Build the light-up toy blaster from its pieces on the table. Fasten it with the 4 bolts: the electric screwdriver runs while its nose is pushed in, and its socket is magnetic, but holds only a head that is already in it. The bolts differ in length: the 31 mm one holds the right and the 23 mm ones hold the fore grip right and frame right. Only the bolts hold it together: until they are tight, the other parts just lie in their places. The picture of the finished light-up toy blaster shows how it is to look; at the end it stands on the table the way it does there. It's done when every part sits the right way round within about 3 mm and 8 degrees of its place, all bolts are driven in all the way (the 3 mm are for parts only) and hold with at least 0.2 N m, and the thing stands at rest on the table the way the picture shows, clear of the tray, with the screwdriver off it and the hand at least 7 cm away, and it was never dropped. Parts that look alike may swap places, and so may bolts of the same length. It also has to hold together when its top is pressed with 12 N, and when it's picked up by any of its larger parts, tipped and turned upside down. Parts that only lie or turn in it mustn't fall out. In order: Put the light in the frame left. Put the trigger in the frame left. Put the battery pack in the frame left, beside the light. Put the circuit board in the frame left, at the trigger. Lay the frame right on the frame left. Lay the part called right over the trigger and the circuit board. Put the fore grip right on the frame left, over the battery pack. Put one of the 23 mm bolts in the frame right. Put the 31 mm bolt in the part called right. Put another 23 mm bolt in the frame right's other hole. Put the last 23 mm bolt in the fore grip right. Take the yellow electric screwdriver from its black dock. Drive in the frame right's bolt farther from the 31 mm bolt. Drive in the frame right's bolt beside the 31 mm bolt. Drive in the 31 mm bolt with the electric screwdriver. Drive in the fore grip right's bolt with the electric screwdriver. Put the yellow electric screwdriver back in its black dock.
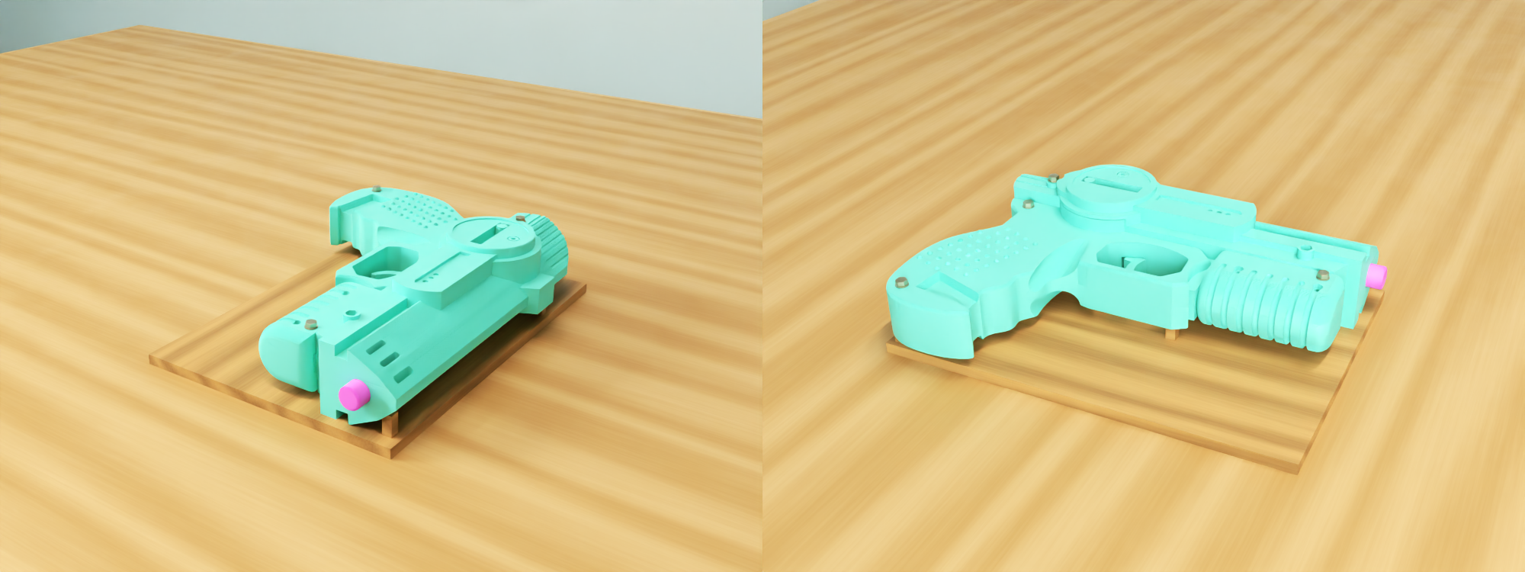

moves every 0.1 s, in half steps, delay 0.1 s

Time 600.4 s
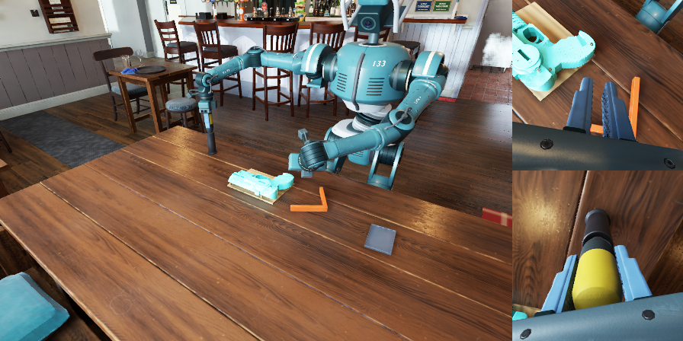C531 R443636586497600501509499600037e500569631 L538634471498564577600507496012e606592461

hold
R499500498500500500515
hold
hold
R502502499
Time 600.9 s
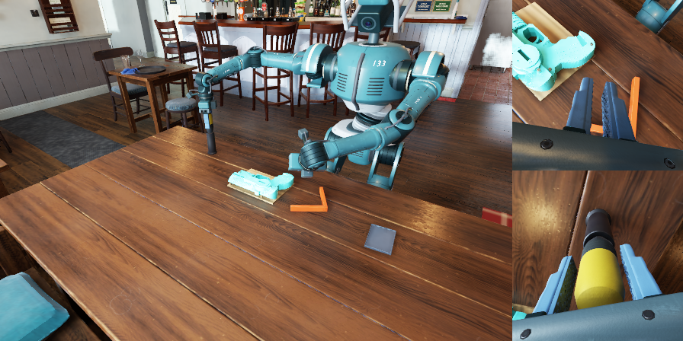C531 R443636586497600501509499600052e500569631 L538634471498564577600507496012e606592461

hold
R501498502
R501494502
R500480500
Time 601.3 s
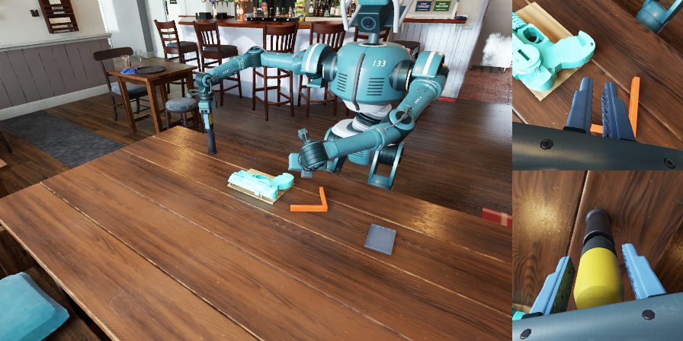C531 R443636586497600501509499600052e500569631 L538635471498564577600507496012e606592461

R500466500
R500446500
R500430500
R500424500
